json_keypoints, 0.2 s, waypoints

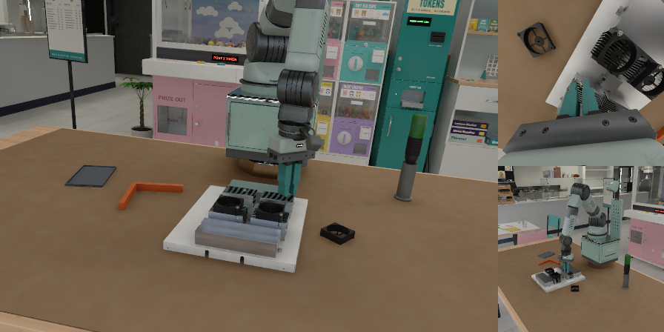R 377 93 91, 0 0 -100, 68 -74 0, 11. Camera 1210 152 428, -93 -17 -33, -20 98 7
{"arm": {"points": [376.5, 93.0, 210.6, 366.1, 104.8, 90.7, 387.2, 81.9, 90.6]}}

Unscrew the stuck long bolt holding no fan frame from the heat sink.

{"arm": {"points": [376.0, 93.1, 210.6, 368.2, 106.8, 90.6, 384.2, 80.0, 90.6]}}
